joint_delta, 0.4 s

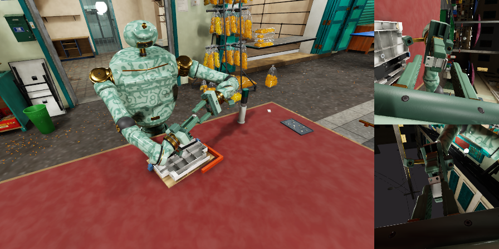R joints 66 -9 -16 45 151 -111 -61, 572 89 216, -36 88 30, -92 -29 -25, 17. L joints 68 56 -51 112 123 -41 -133, 562 113 221, 35 -90 -25, -16 -32 93, 50. Torso joints 199. Base. Camera 1128 -167 598, -77 31 -55, 40 91 -5

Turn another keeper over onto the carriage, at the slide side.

R488516484557455508492483 L505586537518583413513502 B500500500
